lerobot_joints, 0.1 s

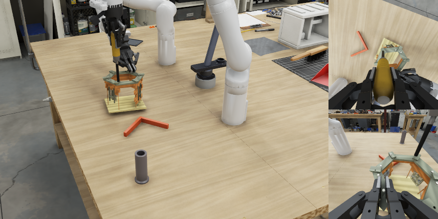R joints -40 75 -71 129 10 5 82, 371 -25 152, -3 91 -41, 100 3 0, 8. L joints 36 23 10 74 -5 83 -44, 469 83 327, -1 -1 -100, 29 -96 1, 30. Camera 864 1395 827, -36 -78 -51, -91 42 0
{"right_j1.pos": -39.6, "right_j2.pos": 75.3, "right_j3.pos": -71.5, "right_j4.pos": 129.1, "right_j5.pos": 10.0, "right_j6.pos": 4.7, "right_j7.pos": 81.8, "right_grip.pos": 9, "left_j1.pos": 36.4, "left_j2.pos": 23.0, "left_j3.pos": 9.6, "left_j4.pos": 73.9, "left_j5.pos": -4.8, "left_j6.pos": 83.2, "left_j7.pos": -43.7, "left_grip.pos": 35}

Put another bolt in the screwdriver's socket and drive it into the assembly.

{"right_j1.pos": -39.9, "right_j2.pos": 74.6, "right_j3.pos": -71.8, "right_j4.pos": 128.9, "right_j5.pos": 9.6, "right_j6.pos": 5.5, "right_j7.pos": 81.3, "right_grip.pos": 11, "left_j1.pos": 36.7, "left_j2.pos": 22.6, "left_j3.pos": 9.6, "left_j4.pos": 69.9, "left_j5.pos": -4.4, "left_j6.pos": 87.3, "left_j7.pos": -44.3, "left_grip.pos": 0}
